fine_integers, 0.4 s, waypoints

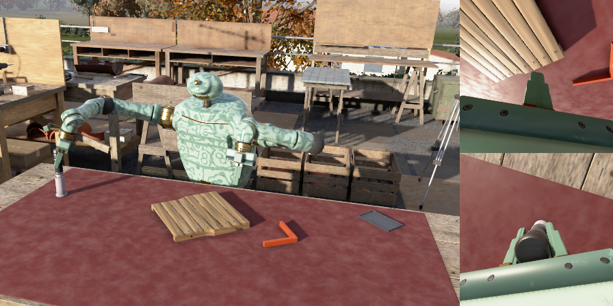R 682 -427 148, 27 -27 -92, -70 -71 0, 32. L 477 333 168, 34 0 -94, -16 99 -6, 0. Base. Camera 1845 1042 826, -83 -45 -33, -49 87 3
68235,-42657,14778,27260,-11204,5394,3179,47682,33317,16785,-2392,27896,-429,0,0,0,0

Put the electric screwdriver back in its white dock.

68326,-42640,14710,27301,-11239,5407,7725,47685,33367,16811,-2393,27893,-431,4971,4,4,2
